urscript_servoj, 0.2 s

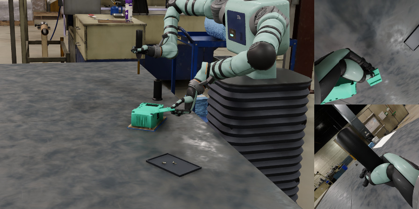R joints 72 80 -111 127 -25 -86 -108, 495 -248 226, 70 71 3, 72 -70 -3, 0, tips 12 50 96, 18 37 102, 3 26 98. L joints 50 69 -79 129 39 -99 -41, 457 301 102, 94 34 -11, 10 4 99, 0, tips 13 -33 104, 21 -42 106, 6 -44 105. Torso joints 247. Base. Camera 914 1816 566, -24 -93 -27, -97 24 3
servoj([1.2644, 1.3990, -1.9400, 2.2174, -0.4304, -1.4969, -1.8883]) # right
rq_move(255) # right
set_thumb([0.012, 0.050, 0.096]) # right
set_index([0.018, 0.037, 0.102]) # right
set_middle([0.003, 0.026, 0.098]) # right
servoj([0.8811, 1.1962, -1.3747, 2.2564, 0.6773, -1.7227, -0.7194]) # left
rq_move(255) # left
set_thumb([0.013, -0.033, 0.104]) # left
set_index([0.021, -0.042, 0.106]) # left
set_middle([0.006, -0.044, 0.105]) # left
set_torso([0.247])
set_base([0.000, 0.000, 0.0000])

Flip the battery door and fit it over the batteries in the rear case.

servoj([1.2676, 1.4013, -1.9418, 2.2194, -0.4283, -1.4926, -1.8937]) # right
set_thumb([0.013, 0.062, 0.090]) # right
set_index([0.015, 0.026, 0.095]) # right
set_middle([0.003, 0.023, 0.096]) # right
set_thumb([0.015, -0.044, 0.101]) # left
set_index([0.019, -0.036, 0.103]) # left
set_middle([0.004, -0.038, 0.102]) # left
set_base([0.001, 0.001, -0.0001])
